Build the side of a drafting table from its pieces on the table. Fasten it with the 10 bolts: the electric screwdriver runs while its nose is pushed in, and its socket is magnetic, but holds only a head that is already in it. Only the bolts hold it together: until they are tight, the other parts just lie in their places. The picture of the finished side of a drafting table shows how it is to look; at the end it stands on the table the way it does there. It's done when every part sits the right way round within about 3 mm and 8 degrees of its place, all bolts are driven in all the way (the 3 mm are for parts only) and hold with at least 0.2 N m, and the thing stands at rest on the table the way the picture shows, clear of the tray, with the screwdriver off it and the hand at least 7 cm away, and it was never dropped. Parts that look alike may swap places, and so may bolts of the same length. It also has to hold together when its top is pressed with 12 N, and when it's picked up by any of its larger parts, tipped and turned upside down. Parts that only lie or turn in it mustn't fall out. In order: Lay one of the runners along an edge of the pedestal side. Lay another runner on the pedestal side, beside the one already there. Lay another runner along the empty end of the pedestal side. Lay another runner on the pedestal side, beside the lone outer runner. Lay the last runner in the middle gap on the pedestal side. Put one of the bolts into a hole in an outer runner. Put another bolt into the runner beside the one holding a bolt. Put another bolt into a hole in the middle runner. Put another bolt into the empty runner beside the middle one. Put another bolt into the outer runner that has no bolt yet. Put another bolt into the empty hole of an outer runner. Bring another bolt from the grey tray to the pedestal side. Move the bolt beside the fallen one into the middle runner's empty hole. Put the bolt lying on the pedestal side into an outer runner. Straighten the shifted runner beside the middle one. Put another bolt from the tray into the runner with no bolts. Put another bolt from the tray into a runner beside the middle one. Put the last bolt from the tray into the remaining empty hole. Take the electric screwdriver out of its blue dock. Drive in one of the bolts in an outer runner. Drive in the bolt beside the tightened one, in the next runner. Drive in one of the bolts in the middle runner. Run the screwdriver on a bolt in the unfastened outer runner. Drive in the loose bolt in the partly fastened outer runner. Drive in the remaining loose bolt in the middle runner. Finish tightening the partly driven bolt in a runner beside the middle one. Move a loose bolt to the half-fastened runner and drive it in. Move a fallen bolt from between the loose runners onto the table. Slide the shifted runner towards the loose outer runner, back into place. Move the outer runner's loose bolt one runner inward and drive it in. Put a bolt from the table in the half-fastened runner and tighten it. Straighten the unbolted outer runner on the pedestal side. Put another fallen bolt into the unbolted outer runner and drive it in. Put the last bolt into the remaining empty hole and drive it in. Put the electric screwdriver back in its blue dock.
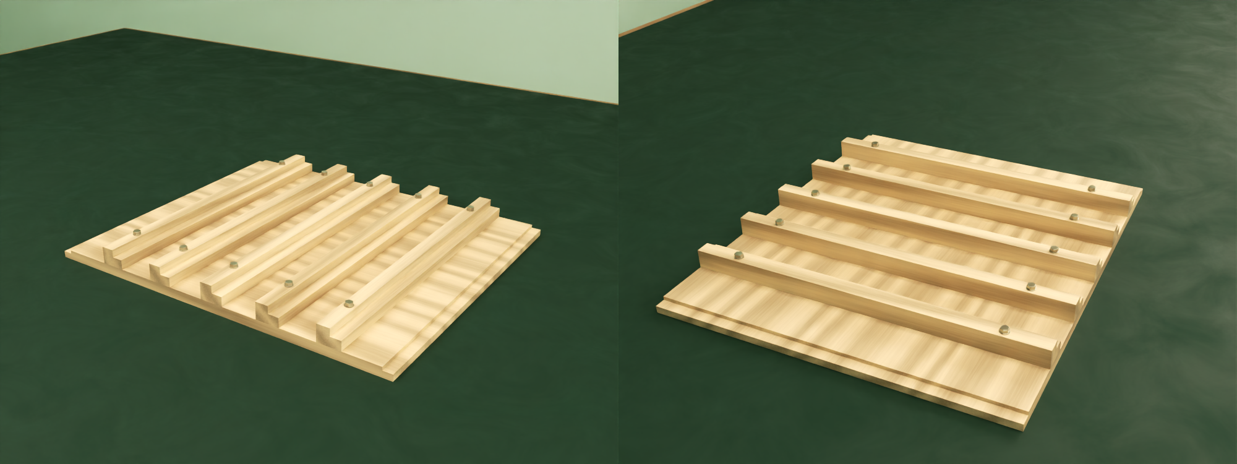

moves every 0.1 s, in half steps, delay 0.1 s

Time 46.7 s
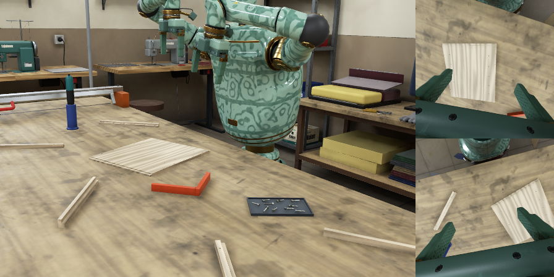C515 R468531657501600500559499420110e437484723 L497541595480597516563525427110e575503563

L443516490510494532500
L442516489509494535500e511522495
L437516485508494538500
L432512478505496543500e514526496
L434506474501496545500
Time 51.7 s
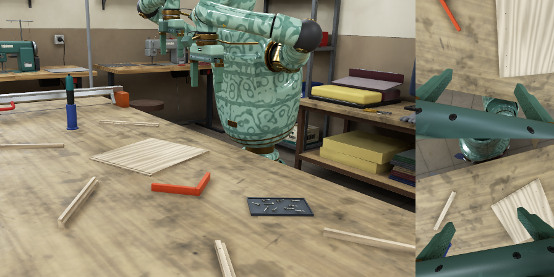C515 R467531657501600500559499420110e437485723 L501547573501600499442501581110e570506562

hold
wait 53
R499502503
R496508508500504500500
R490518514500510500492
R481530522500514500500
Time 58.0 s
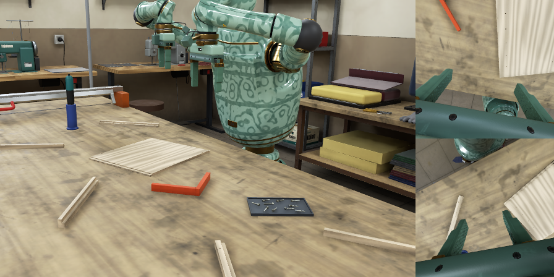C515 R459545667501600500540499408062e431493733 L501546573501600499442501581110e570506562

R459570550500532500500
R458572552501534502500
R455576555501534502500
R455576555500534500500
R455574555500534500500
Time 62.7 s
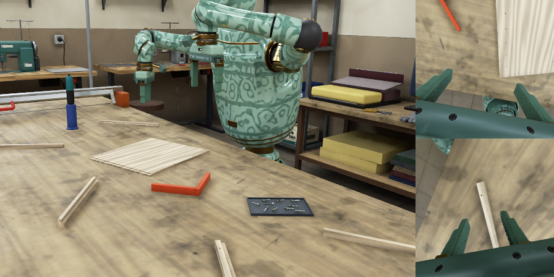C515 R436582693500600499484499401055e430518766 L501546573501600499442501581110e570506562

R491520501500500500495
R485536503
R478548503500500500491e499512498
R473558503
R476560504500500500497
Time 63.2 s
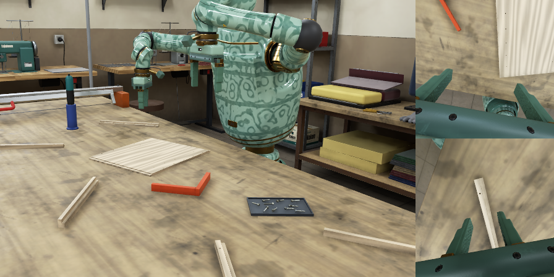C515 R433590693500600499484499401045e430521766 L501546573501600499442501581110e570506562

R481556503
R487546502
R494538502
R498530501498500501496
R500524500
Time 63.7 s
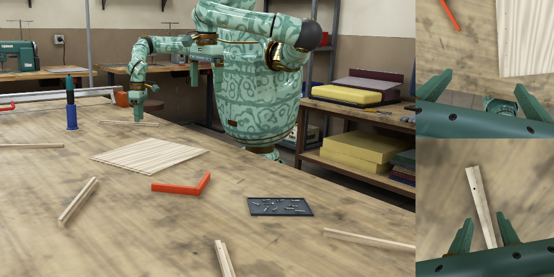C515 R428604694500600500484500401042e429526764 L501546573501600499442501581110e570506562

R500516500
R501510502
R501506502
hold
R500500500
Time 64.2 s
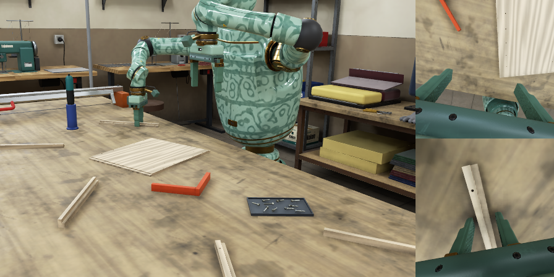C515 R428608694500600499484499401038e429528764 L501546573501600499442501581110e570506562

R500498500500500500463
hold
hold
hold
hold
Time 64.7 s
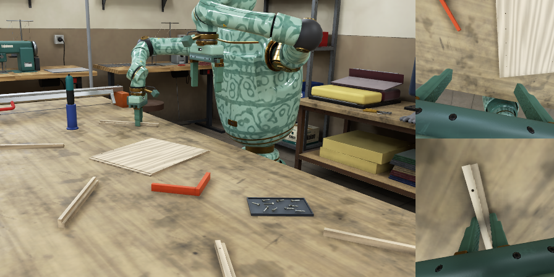C515 R428608694500600499484499401019e429528764 L501546573501600499442501581110e570506562

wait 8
R500492500
R500484500
R500472500500502500500
R503462501500506500500
R503452498500516500500
R502450496500528500500
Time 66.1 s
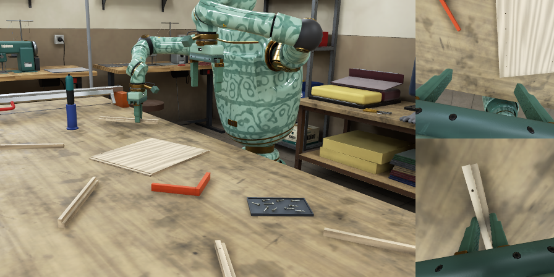C515 R428603694500600499482499402019e429526765 L501546573501600499442501581110e570506562

R503454493502544499500
R505460489502556499500
R508468483500566500500
R509476477500572500500
R511480473500574500500
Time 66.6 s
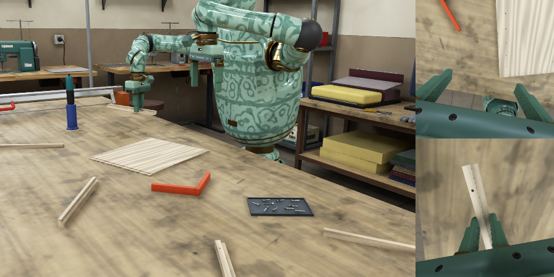C515 R429592692500600499443499418019e429523764 L501546573501600499442501581110e570506562

R512482468500572500500e490494468
R513484462500572500500
R514486457498574501500
R518490454500574500500
R520492451500574500500
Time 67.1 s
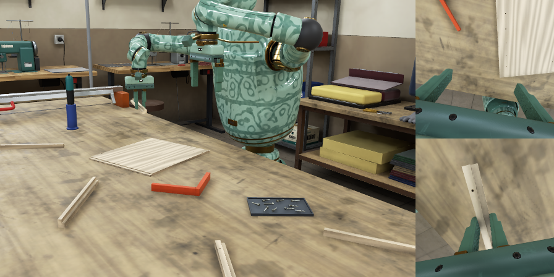C515 R431587683500600500404500473019e426523755 L501546573501600499442501581110e570506562

R522492447500574500500
R520494443498574501500
R520496441500574500500
R522498439500574500500
R524498438500574500500
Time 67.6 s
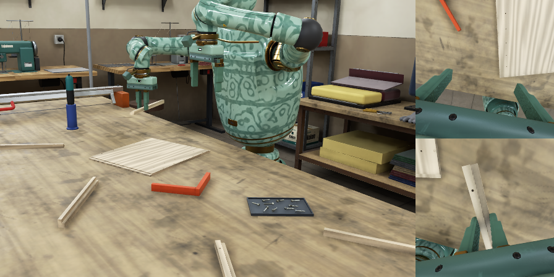C515 R437586669500600501408500539019e424526740 L501546573501600499442501581110e570506562

R525498437498574501500
R524498436498574501500
R523498437500574500500
R521498438500574500500
R524498438500574500500
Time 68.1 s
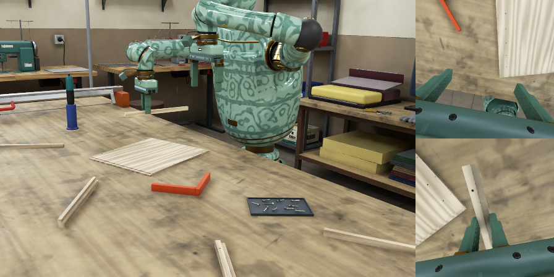C515 R443586653500600501454499589019e425531722 L501546573501600499442501581110e570506562

R525496440498574501500
R523496441498572501500
R521496442500572500500
R519496446500570500500
R516496456498558501500
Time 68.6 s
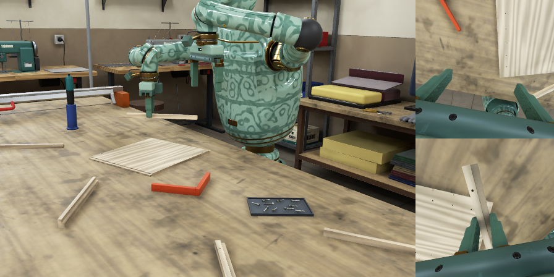C515 R449585636501600501520499598019e431535705 L501546573501600499442501581110e570506562

R514496467498546501500
R512496478500532500500
R505496487500520500500
R503498493500510500500
hold
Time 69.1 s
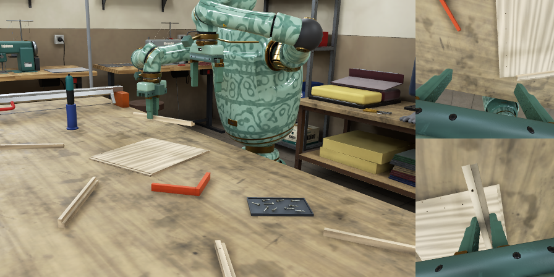C515 R453584628501600501555499583019e435536697 L501546573501600499442501581110e570506562

hold
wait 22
R501500502
R506508498
R513518494
R520534487
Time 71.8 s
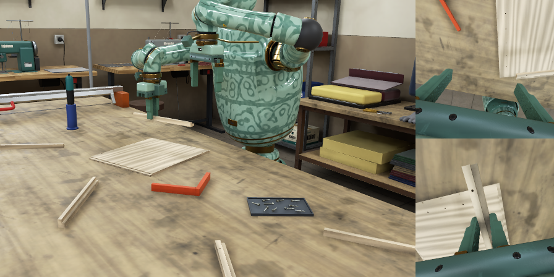C515 R453585627501600501556499583019e435537696 L501546573501600499442501581110e571506562

R528546481
R532554479e520528477
R532554479
R523548484
R515536490
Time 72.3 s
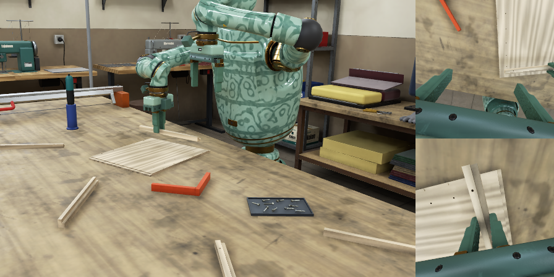C515 R460597623501600502556498583019e440544691 L501546573501600499442501581110e570506562

R508528497
R503522501
R500514500
R500506500
hold
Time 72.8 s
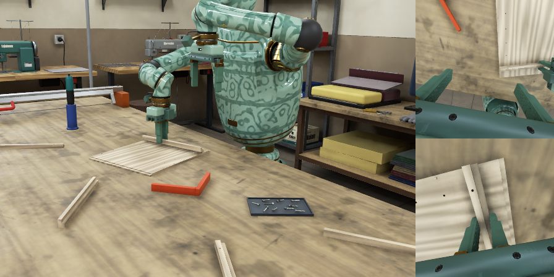C515 R462605621501600501556499583019e443548690 L501546573501600499442501581110e570506562

R501500502
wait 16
R501500502
R500502500
R500504500
hold
